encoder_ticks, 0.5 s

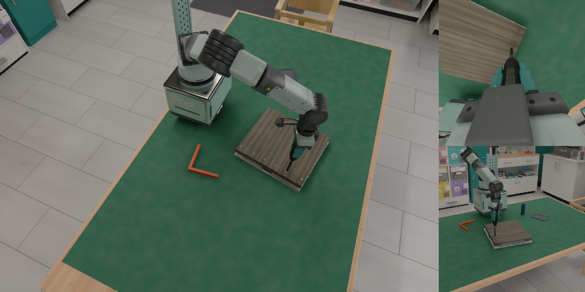R joints 53 52 53 97 -49 59 -3, 476 -193 207, -3 -1 -100, 37 -93 0, 34. Camera 463 -848 1108, -23 51 -83, 91 41 0
2653,2641,2654,3156,1488,2718,2014,34

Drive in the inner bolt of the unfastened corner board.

2610,2676,2642,3054,1498,2764,1979,24
